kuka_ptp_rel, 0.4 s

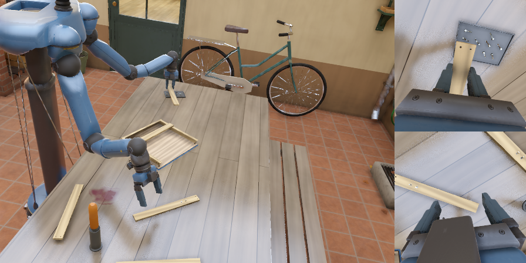R joints 45 22 100 0 -98 -10, 468 -605 111, 29 -29 -91, -58 -81 7, 94. L joints 32 39 70 1 -110 -112, 562 511 87, -1 -2 -100, 99 16 -1, 34. Torso joints 598. Base. Camera 465 -1574 1065, 13 83 -54, 99 -9 12

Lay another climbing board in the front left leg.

L: PTP_REL {A1 -9.34, A2 -0.80, A3 2.35, A4 -0.25, A5 -1.18, A6 23.08}
L: GRIP(0.1)
